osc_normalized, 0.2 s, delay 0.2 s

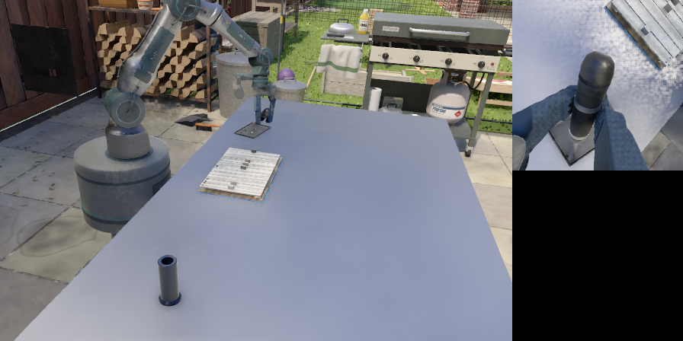R 454 295 70, 11 -29 -95, -87 -49 6, 26. Base. Camera 831 -1270 668, -21 87 -45, 97 26 4

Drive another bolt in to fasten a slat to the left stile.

[0.009, -0.016, 0.006, 0.000, 0.000, 0.000, 1.00, 0.000, 0.000, 0.000]
